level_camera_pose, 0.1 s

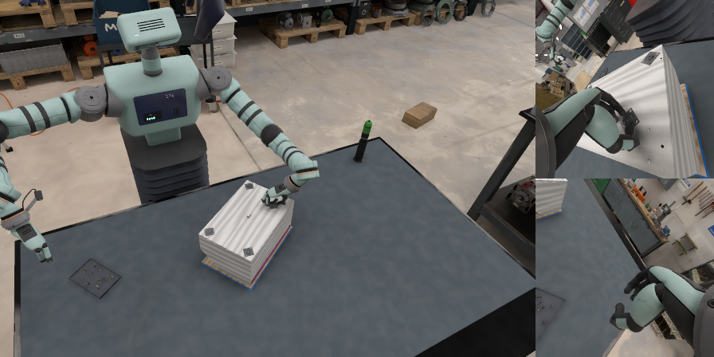R -566 879 581, 0 100 0, 71 0 -70, 12, tips 14 23 91, 14 57 91, 6 37 62. L 75 990 898, 0 100 0, 99 0 17, 11, tips 14 -23 90, 14 -56 91, 6 -36 62. Base. Camera 1151, 4 69 72, 100 -5 0
R358720395500600500571500430012t500500500i500500500m500500500 L519747475500600500599500517011t500500500i500500500m500500500 B500500500

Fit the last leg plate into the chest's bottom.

Rt500501500 L519748475500600500599500517012t500501500i499499500
